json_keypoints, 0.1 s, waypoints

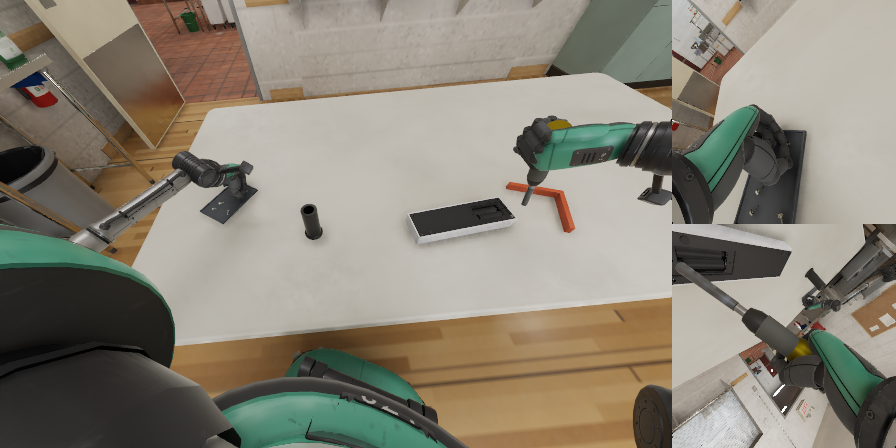R 624 -165 236, 88 47 -10, -46 77 -44, 0, tips 36 65 102, 20 35 71, 6 34 70, -9 31 66, -22 30 63. L 496 489 -1, 4 1 -100, -91 -41 -4, 0, tips 17 -39 107, 19 -52 108, 6 -43 74, -10 -40 66, -22 -39 59. Base. Head 20 46. Camera 141 27 498, 53 24 -81, 34 -94 -5
{"right": {"points": [518.5, -220.9, 247.5, 628.6, -172.7, 240.4, 619.4, -157.3, 231.5], "thumb": [36.1, 65.3, 101.7], "index": [19.6, 35.2, 71.1], "middle": [5.6, 34.3, 70.4], "ring": [-8.9, 30.8, 65.7], "little": [-21.6, 30.1, 62.9]}, "left": {"points": [491.8, 487.7, 119.4, 487.0, 484.9, -0.9, 505.3, 493.0, -0.2], "thumb": [17.3, -38.8, 106.9], "index": [18.9, -52.3, 108.4], "middle": [6.1, -42.9, 74.0], "ring": [-10.0, -40.2, 66.3], "little": [-21.6, -39.3, 59.4]}, "base": [0.0, 0.0, 0.000], "head": [0.347, 0.803]}

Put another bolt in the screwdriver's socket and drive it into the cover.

{"right": {"points": [518.9, -220.9, 248.4, 628.8, -172.3, 240.4, 619.5, -156.9, 231.6], "thumb": [33.7, 71.4, 98.9], "index": [21.6, 45.1, 58.1], "middle": [5.5, 45.3, 56.4], "ring": [-10.0, 41.9, 50.9], "little": [-21.8, 39.0, 43.9]}, "left": {"points": [491.8, 487.9, 118.9, 487.0, 485.1, -1.4, 505.3, 493.3, -0.7], "thumb": [17.3, -40.2, 105.3], "index": [18.9, -50.7, 108.0], "middle": [6.1, -43.1, 70.7], "ring": [-10.0, -40.2, 63.3], "little": [-20.6, -39.3, 57.4]}, "head": [0.343, 0.804]}
